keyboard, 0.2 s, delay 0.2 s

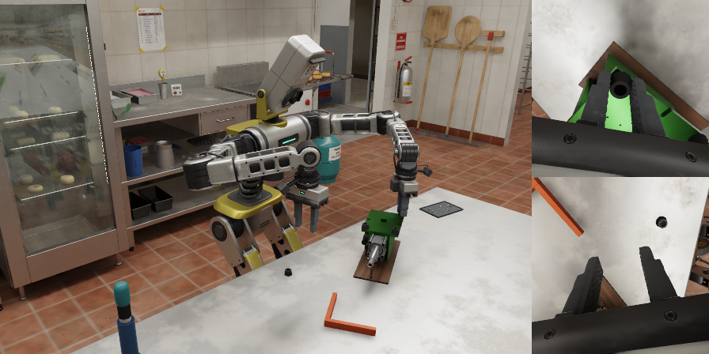R 108 586 1168, 0 100 1, -77 -1 64, 40. L 457 669 1435, 0 100 0, 9 0 -100, 22. Base. Camera 798, 0 35 94, 100 1 0

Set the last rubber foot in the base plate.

L> f1 s1 z14
